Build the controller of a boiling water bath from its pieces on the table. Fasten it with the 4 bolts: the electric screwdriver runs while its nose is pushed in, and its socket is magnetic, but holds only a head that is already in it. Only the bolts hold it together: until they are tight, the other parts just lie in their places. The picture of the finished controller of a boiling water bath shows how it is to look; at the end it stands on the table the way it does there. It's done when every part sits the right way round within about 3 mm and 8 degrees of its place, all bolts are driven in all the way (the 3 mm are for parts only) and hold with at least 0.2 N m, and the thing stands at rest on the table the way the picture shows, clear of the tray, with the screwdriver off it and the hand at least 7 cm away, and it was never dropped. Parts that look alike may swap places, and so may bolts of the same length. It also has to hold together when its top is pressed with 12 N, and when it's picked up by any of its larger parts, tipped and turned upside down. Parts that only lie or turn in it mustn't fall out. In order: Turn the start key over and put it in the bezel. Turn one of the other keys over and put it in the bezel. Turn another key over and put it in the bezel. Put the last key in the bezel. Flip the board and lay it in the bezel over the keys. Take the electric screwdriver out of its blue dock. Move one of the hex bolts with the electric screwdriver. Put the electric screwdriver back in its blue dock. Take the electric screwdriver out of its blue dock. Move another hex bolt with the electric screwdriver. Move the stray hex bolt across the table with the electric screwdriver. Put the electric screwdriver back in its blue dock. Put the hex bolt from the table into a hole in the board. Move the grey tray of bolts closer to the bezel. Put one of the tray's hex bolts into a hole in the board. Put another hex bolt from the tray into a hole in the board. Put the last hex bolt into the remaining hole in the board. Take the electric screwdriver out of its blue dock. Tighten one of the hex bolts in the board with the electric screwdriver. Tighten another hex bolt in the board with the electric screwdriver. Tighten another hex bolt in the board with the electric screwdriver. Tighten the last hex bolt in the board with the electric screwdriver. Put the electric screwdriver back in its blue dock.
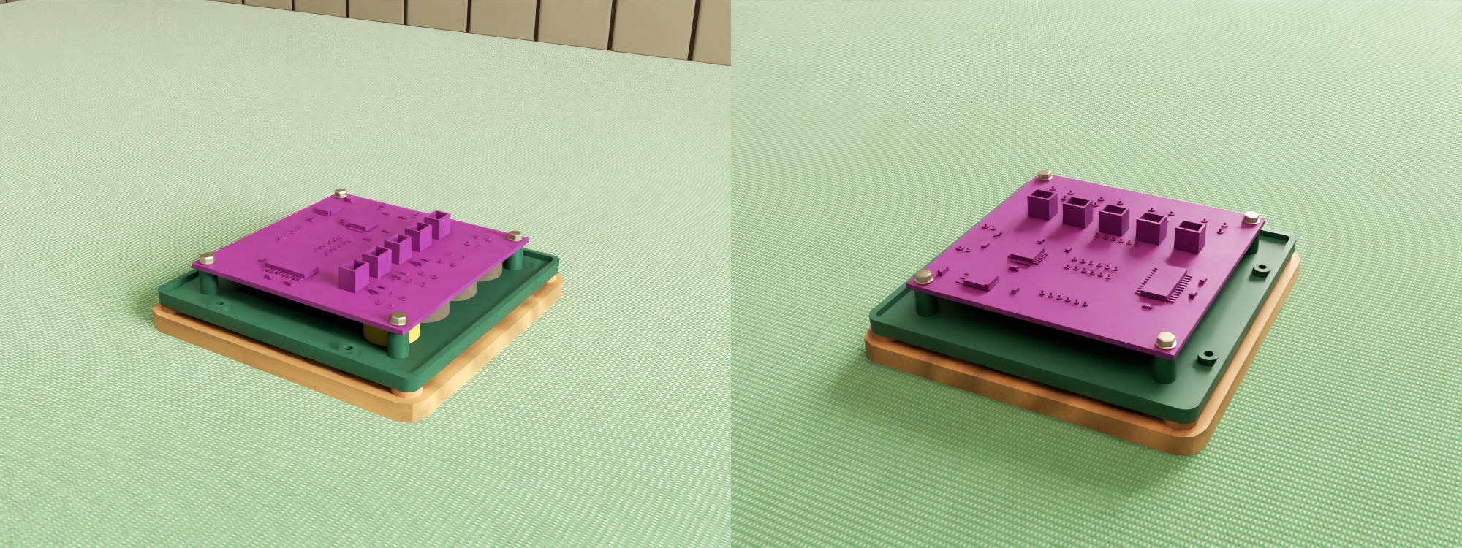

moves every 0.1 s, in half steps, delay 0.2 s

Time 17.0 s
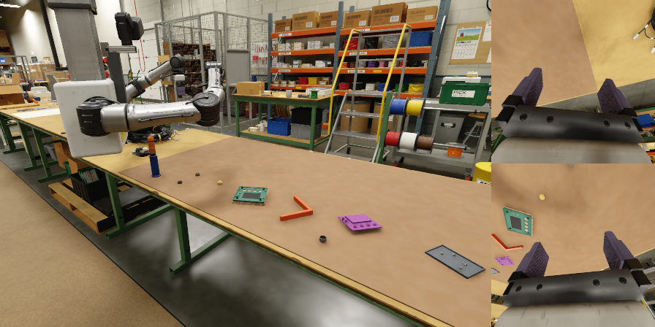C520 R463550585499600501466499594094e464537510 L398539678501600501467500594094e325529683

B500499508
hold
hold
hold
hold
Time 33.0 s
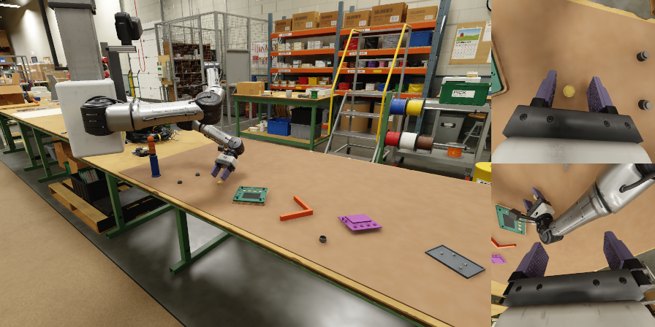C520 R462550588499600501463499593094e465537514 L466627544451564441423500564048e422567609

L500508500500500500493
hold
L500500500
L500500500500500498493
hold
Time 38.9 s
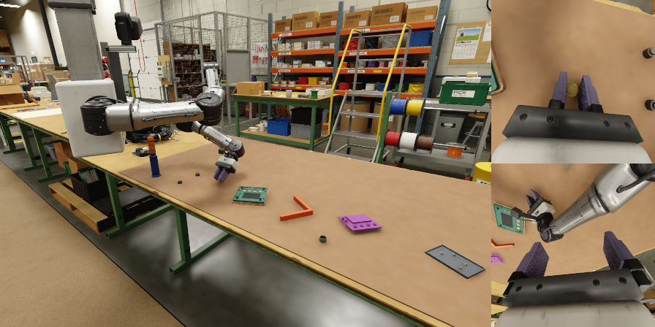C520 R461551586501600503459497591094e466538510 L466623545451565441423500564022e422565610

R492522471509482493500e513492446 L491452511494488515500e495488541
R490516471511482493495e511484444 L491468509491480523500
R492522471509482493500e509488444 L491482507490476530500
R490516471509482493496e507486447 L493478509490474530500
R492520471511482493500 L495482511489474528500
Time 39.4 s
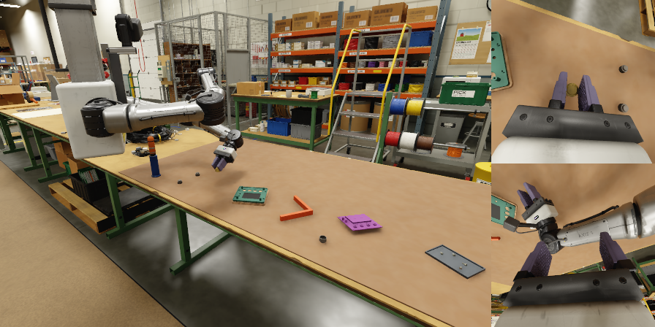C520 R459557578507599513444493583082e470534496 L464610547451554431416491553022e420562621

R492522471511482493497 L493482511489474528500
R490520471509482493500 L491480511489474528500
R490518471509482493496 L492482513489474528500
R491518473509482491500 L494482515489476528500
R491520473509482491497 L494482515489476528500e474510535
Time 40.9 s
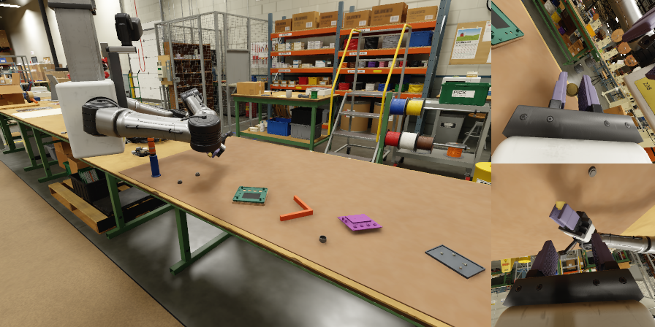C520 R451573555514587547410492542054e468549457 L459595558495503400427432502022e397572651

R490520471509482493500 L496484517489474528500
R491518473509482493496 L494484517489474528500
R491518477511482493500 L494484519489474528500
R492518483511482491497 L496484519489474528500
R495516489509482491500 L496484519489476526500
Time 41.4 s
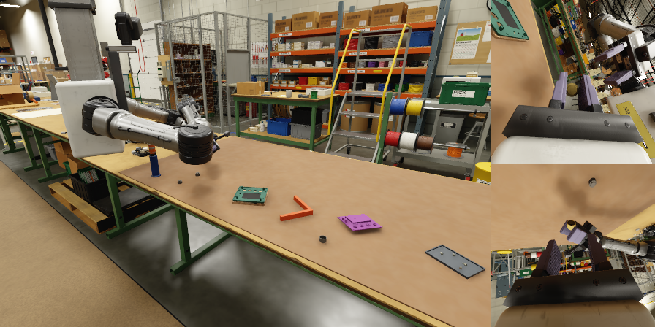C520 R448578547511580559403496523044e462554442 L457590564523494403450414493022e387574659

R496516499507484493500 L494484519489476526500
R499518512506492497500 L494484519489474528500
R501522526 L497486521489474528500
R502518536 L497486521489474526500
R505514538 L494486519489476526500
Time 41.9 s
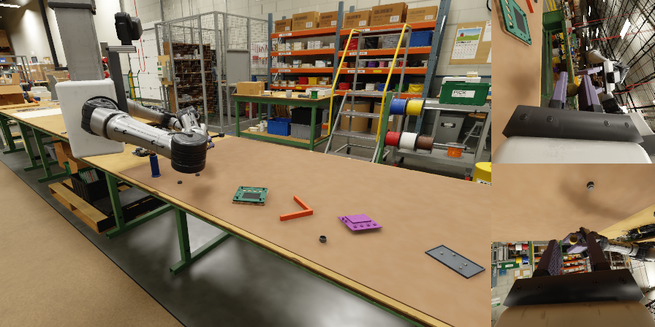C520 R448584550508577563401499514044e460558440 L456586569547494412475403494022e376576665

R507510537 L494486519489476528500
R504510536 L494488519491476525500
R503508528 L496490515492480519500
R502504520 L497494508494488513500
R503502508 L499498504497494506500
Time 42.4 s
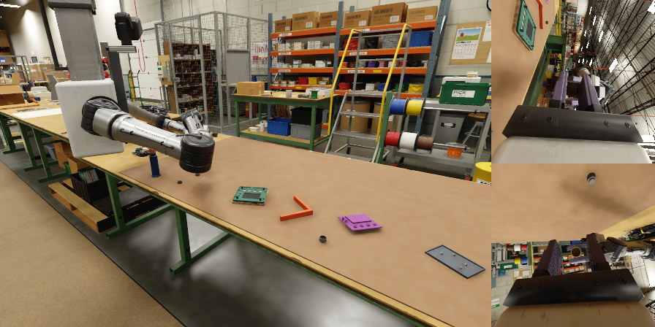C520 R449586559508577563401499514044e463562450 L455583573564498423496400499022e367581667

hold
R500500500
hold
hold
hold
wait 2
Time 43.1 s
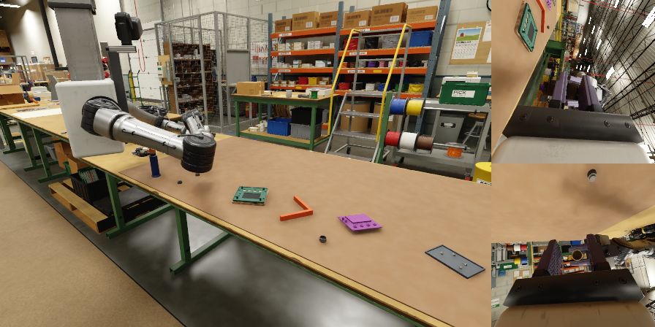C520 R449586560508577563401499514044e463562451 L454583574566499425499400500022e366582667

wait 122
R501500506500498500495
R504500516
R505498528500500500493
R507498537500502500494
R504500536
R503500524
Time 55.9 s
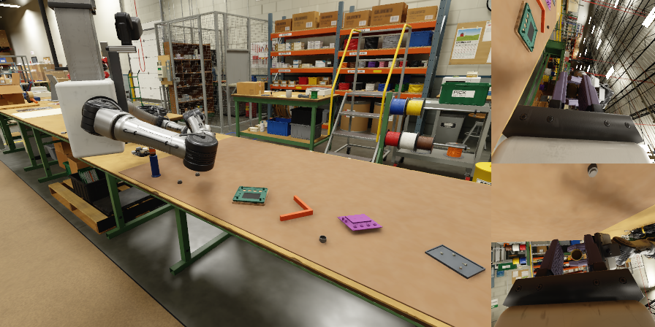C520 R450586565508577563401499514034e465563457 L454583574566499425499400500022e366582667

R501500510
hold
R500500500
R500500502500498500493
hold
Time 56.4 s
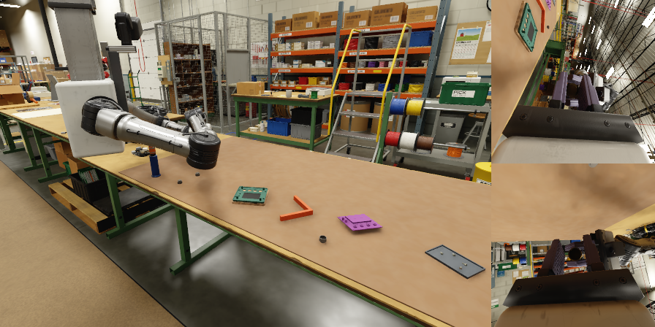C520 R451586568508577563401499514034e466563461 L454583574566499425499400500022e366582667

R500500500
hold
hold
R500500500500502500493
hold
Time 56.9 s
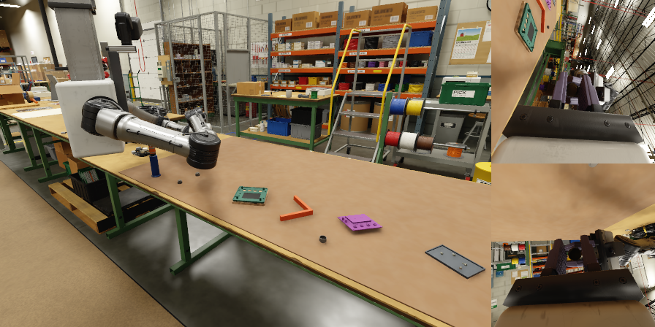C520 R451586569508577563401499514027e466563461 L454583574566499425499400500022e366582667

R500500500500500500493
hold
R500500500500500500493
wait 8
L500498500500500500515
L500498500500500500512
hold
hold
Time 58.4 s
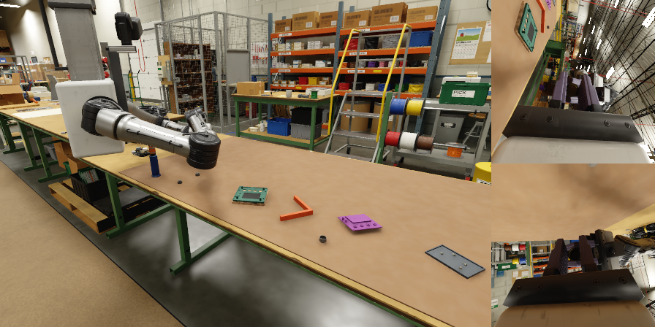C520 R451586569508577563401499514022e466563461 L454583574566499425499400500022e366581667

hold
hold
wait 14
L501500508
L504500520500500500503
R500500500 L506500535
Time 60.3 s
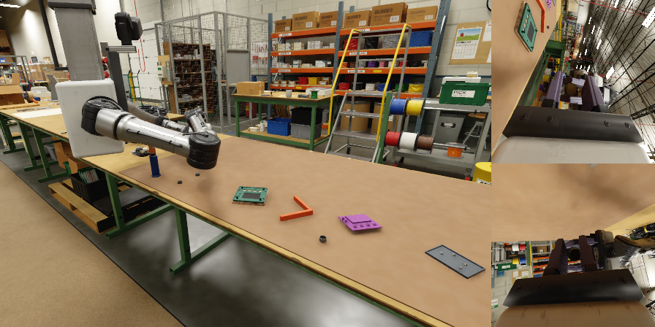C520 R451586569508577563401499514022e466563461 L454582574566499425499400500034e366581667

L508496551500500500512
L511490571
L513484587500500500508
L512486579
L509490559
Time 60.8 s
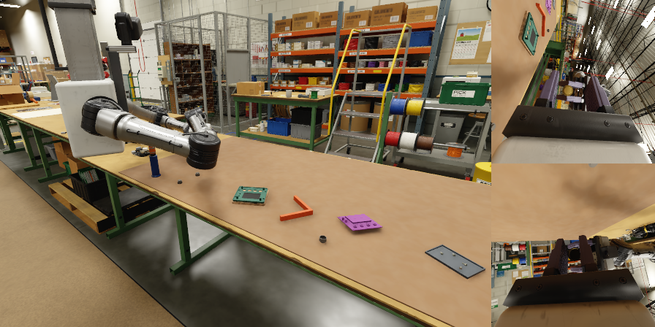C520 R451586568508577563401499514022e466563461 L457581588566499425499400500050e361570674

L504494530
L501498510
hold
hold
hold
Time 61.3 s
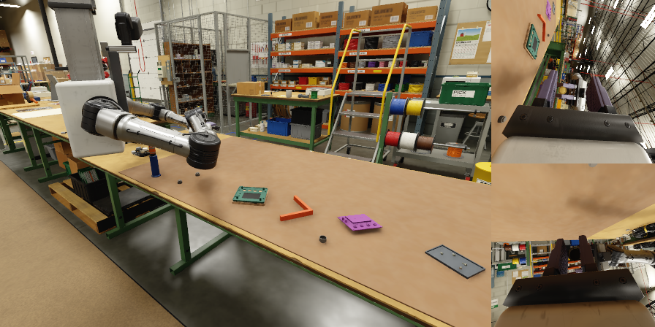C520 R451586568508577563401499514022e466563461 L458579599566499425499400500050e359565676

hold
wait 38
R507504493494494499500e503484496 L498504496506504499500e508482503
R514508486488486498500 L495510493512508497500
R526512479482478498500 L493514489517512494500
R529516474478474499500 L490518485519514494500
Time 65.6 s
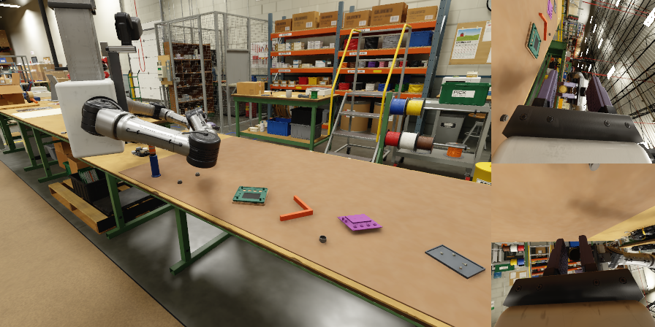C520 R452587567506580560400500509022e466560460 L457580598564502423498400496050e361562676

R531516472476472499500 L488518485521514493500
R531516472476472499500 L488518487523514493500
R531516472476472499500 L488518487523516493500
R531516470475472497500 L488518485521516493500
R531516470477472497500 L488518485521516493500
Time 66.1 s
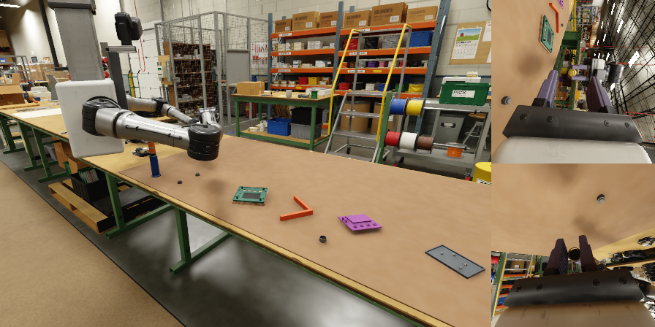C520 R460592560493591541402500483022e467555459 L454585594553514416489403477050e365554677

R531516470477472495500 L486518486521516493500
R533516472477472491500 L486518488521514493500
R533514474478474489500 L488518487521514493500
R533516472480474488500 L488518487521516491500
R535516471480472486500 L488518485521516489500
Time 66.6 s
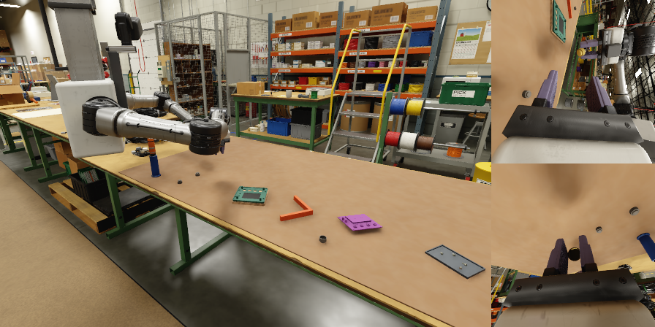C520 R469596552491598519410500457022e468551461 L451590590543528414478411460050e371547676

R535514471478472487500 L488518485519514488500
R535514473478472487500 L488516485518514486500
R535514473480472486500 L488516487518516486500
R535514471480472486500 L488518487518516486500
R535514471482472484500 L488518485518514486500
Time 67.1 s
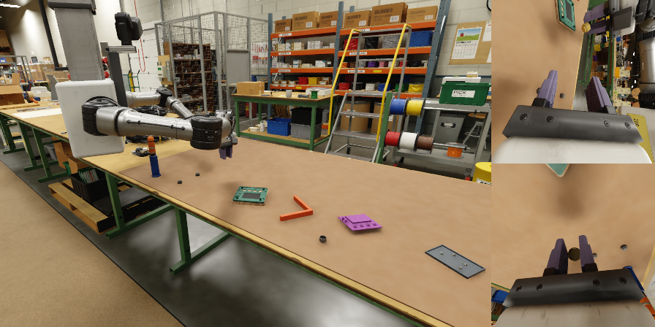C520 R479600544501600499424500435022e469548463 L448595587534539415461423449050e375542674

R537514473486472482500e502486498 L486518488518514486500
R537514473487474479500 L489516489518516486500e521478489
R535512473487474479500 L488516487517516488500
R537512475487472479500 L490516487516514486500
R537516475487472479500 L488522487518514486504
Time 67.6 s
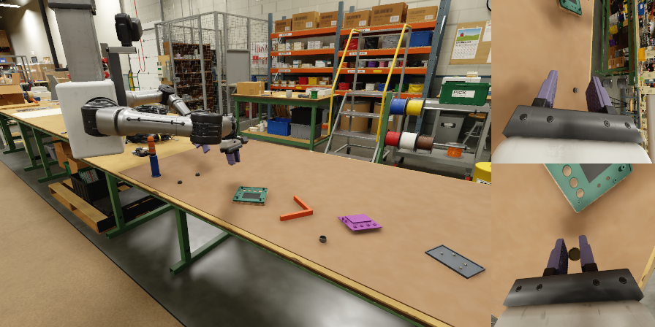C520 R489603536520597487444501417022e469544462 L444599583528549418444439444050e380537671

R535512475487472479500 L488516487516514484500
R537512475487472479500 L491516489514516484503
R537512475489472479500 L491516489514516482500
R535512475493472477500 L490516487514514482500
R535512477497472476500 L490516485512514480500
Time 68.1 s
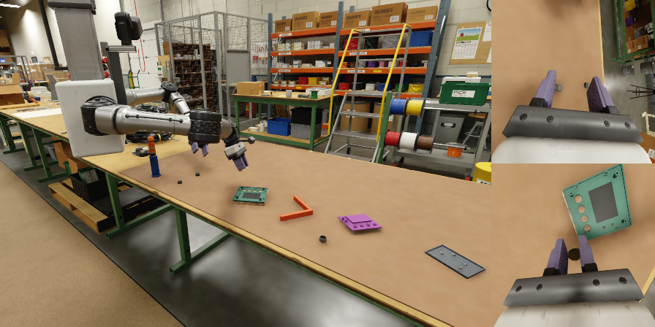C520 R499607530542589485468499405022e468544458 L442605580525557422428457446054e385534668

R537512477497472476500 L488516487512516480503
R538512479497472476500 L489516489512514480500
R536512479499472476500 L490516487512514480505
R534512482499472476500 L490516487512516480500
R532512482499472476500 L490516487512516480500
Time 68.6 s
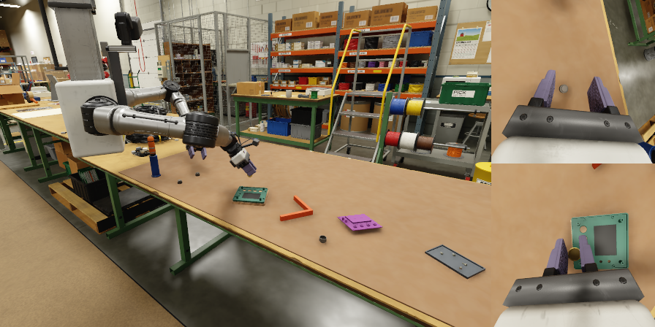C520 R511611523566576498497500400022e466545450 L439609576526561425414480454058e389533666

R528512484499474478500 L490516487512514480500
R526514485500478482500 L490514487512514482500
R519522488499488488500 L493512489510512485500
R511528493500496496500 L495510493507508489505
R504518500 L496504499503504496500
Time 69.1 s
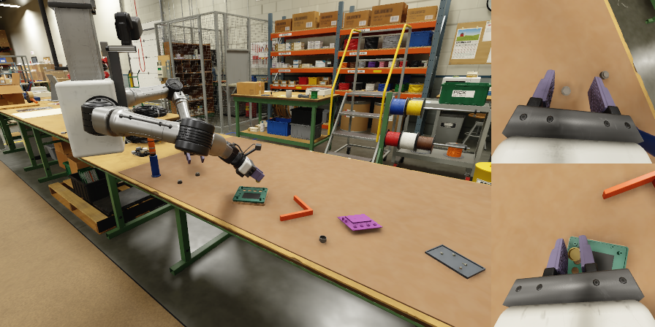C520 R517615519576564510515498401022e463549444 L436613573527564428407498464058e395530661

R500506502
hold
L502500500500500500505
L502500500500500500497
R500500500
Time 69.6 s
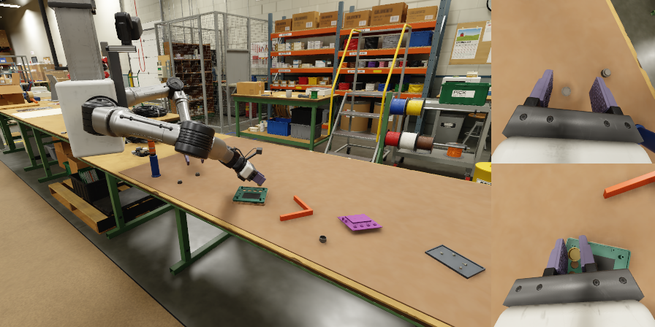C520 R518617520576565511515498401022e463550444 L436614572527565428406500465063e396529660

hold
hold
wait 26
R502506500
R502516500
R502526500502500500500
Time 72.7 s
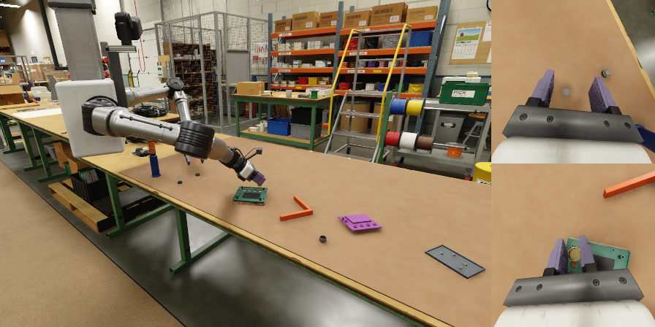C520 R518618519576565511515498401022e463550444 L436614572527565428406500465060e396529660

R502528500
R502522498
hold
hold
R500500500
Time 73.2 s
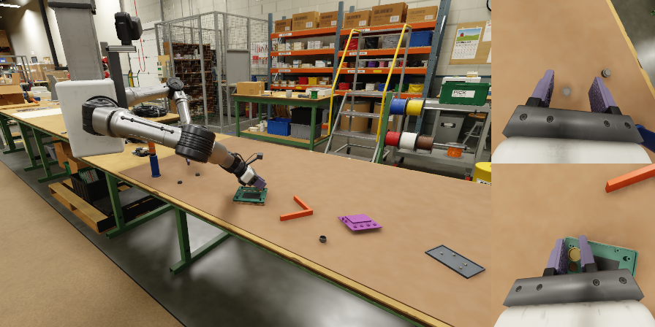C520 R518623519576564511515499401022e463553445 L436614573527565429406500465060e396529660

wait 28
R500502500
R500504502
R500506502
R500508500
hold
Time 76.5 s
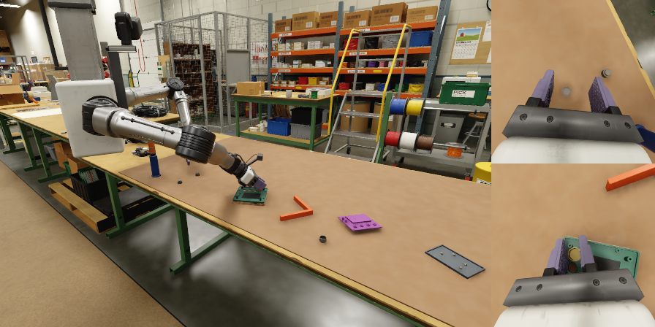C520 R518624520576564511515499401022e463554446 L436614572527565428406500465060e396529660

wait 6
R500504500
R500502498
R500500498
hold
hold
R502500498
R500502498
R500504498
R500504500
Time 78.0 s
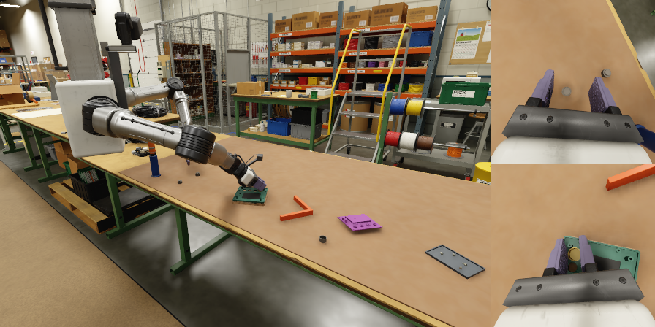C520 R518624519576564511515499401022e463554445 L436614573527565429406500465060e396529660

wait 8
R500502500500500500514
R500502500500500500507
hold
hold
hold
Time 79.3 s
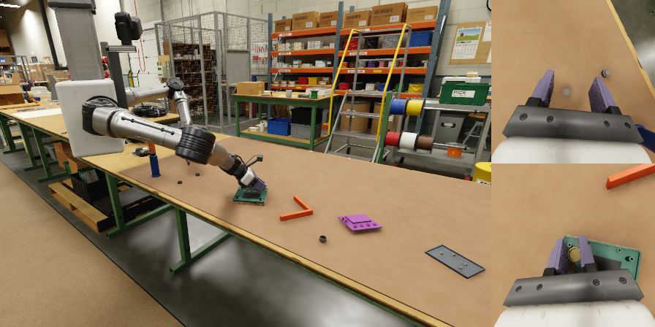C520 R518625519576564511515499401024e463554446 L436614573527565428406500465060e396529660

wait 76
L500500500500500500493
L500514500
L502534502
L502550504
L505560505500500500493
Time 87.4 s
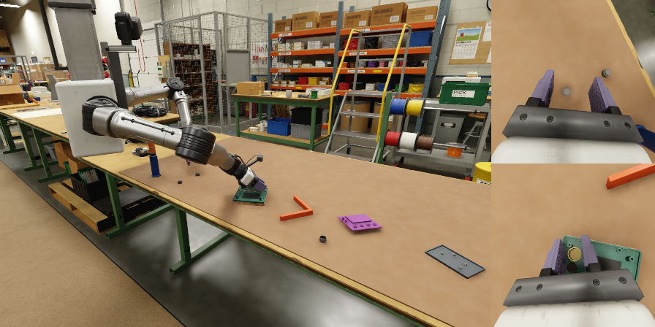C520 R518625519576564511515499401029e463554446 L436617573527565428406500465053e396533660

L502554504
L500536502500500500493
L500518502
L500506500500500498497
hold
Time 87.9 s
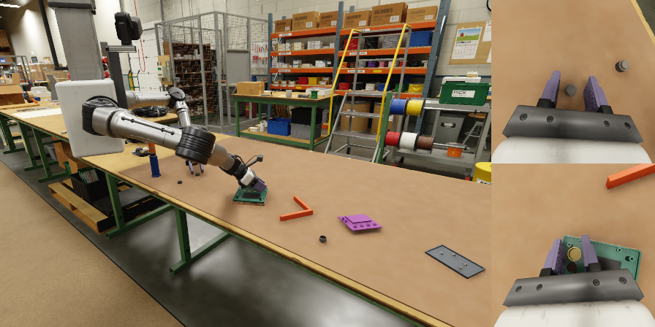C520 R518625519576564511515499401029e463554446 L437628573526565428406500466039e396544661

L500498500500500500493
hold
L500500500500500500493
hold
L500500500500500500493
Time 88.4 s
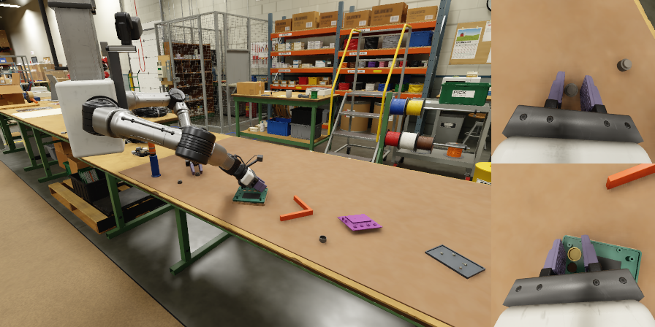C520 R518625519576564511515499401029e463554446 L437628573527564428406501466023e396545661

hold
L500500500500500500493
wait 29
R500498500
R500484500 L500488500
R500466500 L500472500
R500446500 L502456500
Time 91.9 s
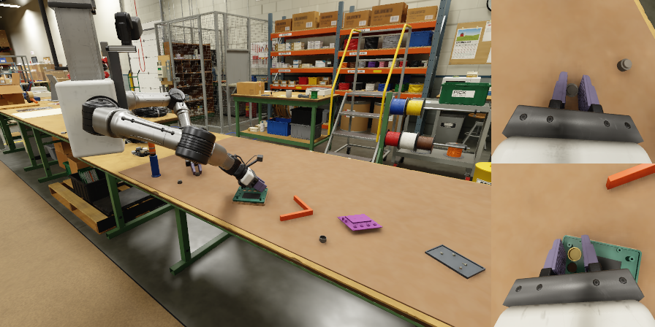C520 R518625519576564511515499401029e463554445 L437628573527564428406501466022e396544661

R500432500 L502446500
R492434501502504504500 L504446500498500502500
R482446504507508507504e499466490 L506450499497498504500
R473462507514514512500 L506464499491494507500
R469474510518520518500 L506476499485490512500
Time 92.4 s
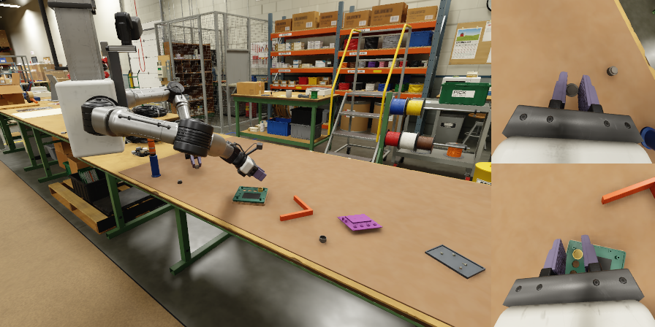C520 R516608520574566511513502401029e462545441 L438614573526564428406499465022e395532661

R463484511521524522500 L506484499482488514500
R461488511521524522500 L506486499480488515500
R459488511521524522500 L506486499480488515500
R459488511521524522500 L506486499480488517500
R459488511521524522500 L506484499482488516500
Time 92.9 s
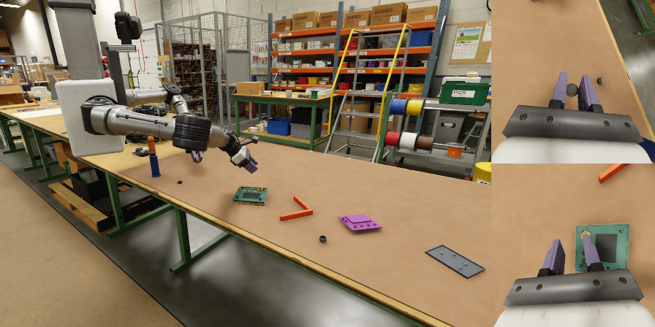C520 R506603522563577510489521403033e462544440 L439609573527555421412481457022e387541667

R457488511519524522504 L508484499482486514500
R457486511521524522500 L508484499482486514500
R457486513521524522500 L508484499482488514500
R459488513521524522500 L508484499480488515500
R459488513521522522500 L508484499480488515500
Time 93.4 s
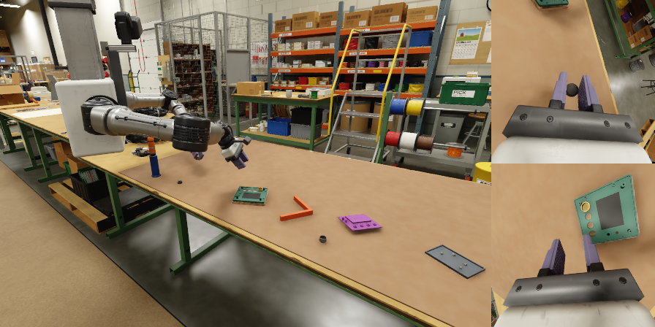C520 R495599525550586512465533413037e462544439 L441605573529546416421462452022e382548670

R459488511521522522500 L508484499482488514500
R457486511521524522500 L508484499482488514500
R459486513521524522500e497496494 L510484501482488514500
R459486513521524522504 L508484501482488514500
R460486515521524522500 L510484501480488517500
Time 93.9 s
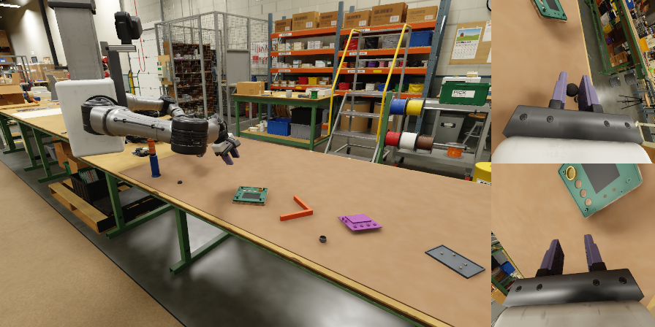C520 R483595529534591521437539433037e461544438 L444600573533534412434442453022e378555671

R458486515521524522500 L510486499480488517500
R458484515521524520500 L508484499482488514500
R460484515521524520500 L508484501482488514500
R460484515521522522500 L510484501482488514500
R460484515521522522500 L510484501482486514500
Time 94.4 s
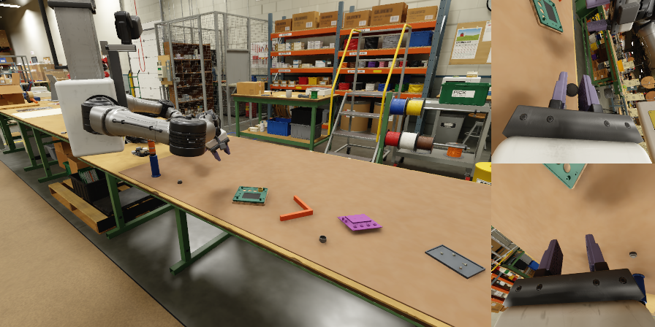C520 R472592533524592531418537455041e460546436 L446596573539524411448426457022e374561671

R459486513521524522500 L508484501482486514500
R459486513521524522504 L508484501482488514500
R460484515521524522500 L510484501480488515500
R462484515521522522500 L510484501480488517500
R462484515521522522500 L508486501482488516500
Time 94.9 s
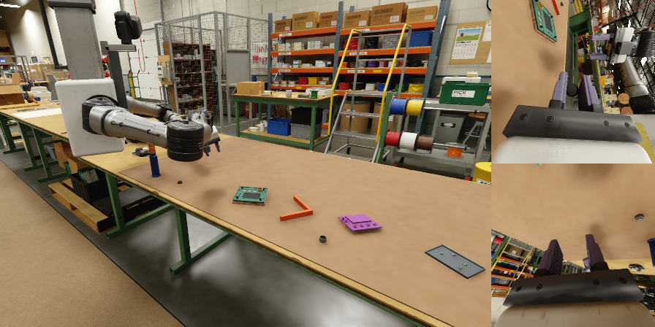C520 R461587536514588545405525482041e458548434 L449592573547514413464413466022e371567671

R464486517521524522500 L508486501482488514500
R468488520521524520500e500508498 L508486501482488514500
R472490522521522520500 L510484501482488514500
R478494535516518516500 L510484501482488514500
R480500551509510509503 L510484501482488514500
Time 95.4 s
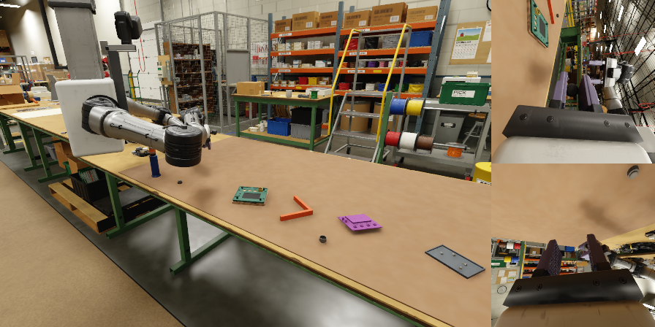C520 R451584541509580559400506507045e457551433 L451588573555507417481404480022e369573670

R492508562504504503500 L511486505482486514500
R504514564 L511486505482488514500
R508516551 L508488501483490512500
R507510537500500500496 L506490499489492509500
R502504520 L502494498493496505500
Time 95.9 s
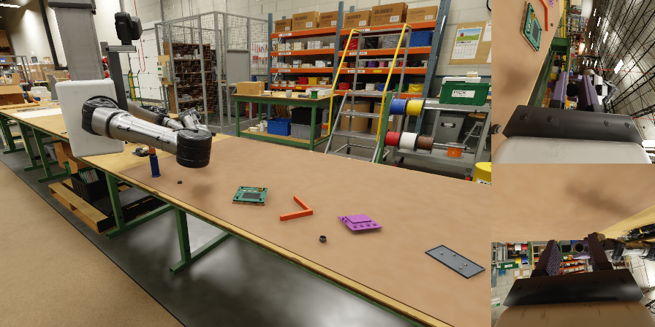C520 R449585556508577563401499514048e463557448 L454584574563501423496400495022e367579667

R501502508
R500502500500500500506 L500500500500500500500
hold
hold
hold
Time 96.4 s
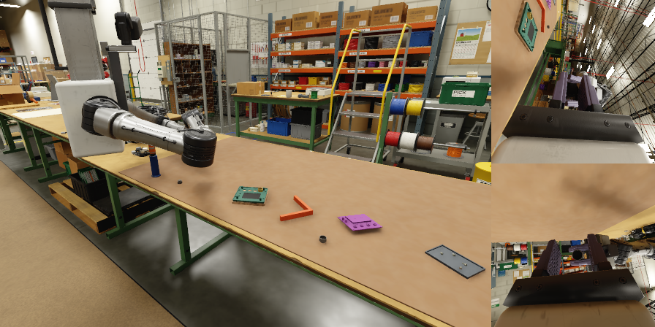C520 R449586559508577563401499514044e464558451 L454583574566500425499400500022e367580667

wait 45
R500500500500500500496
R501498510
R503498522500500500493
R504500534500500500494
R505500540
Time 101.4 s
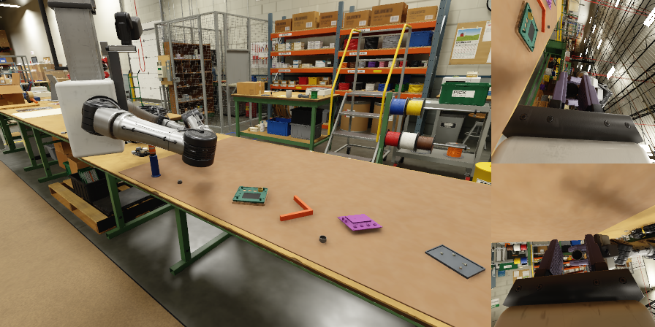C520 R450586562508577563401499514037e465558453 L454583574566500425499400500022e367580667

R504500534
R503500522
Re505494509
R500500502
hold
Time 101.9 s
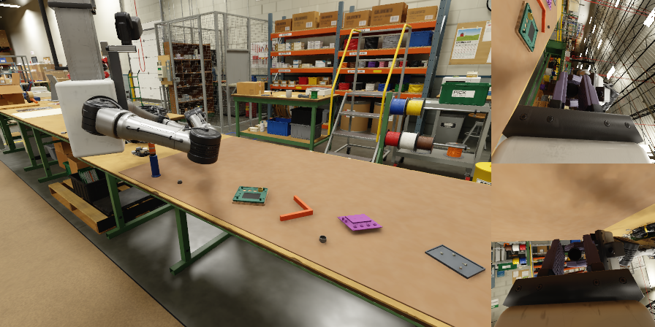C520 R451586569508577563401499514034e467558461 L454583574566500425499400499022e367580667

R500498500500500500493
R498500500
hold
R500500500
hold
R500500500500500500493
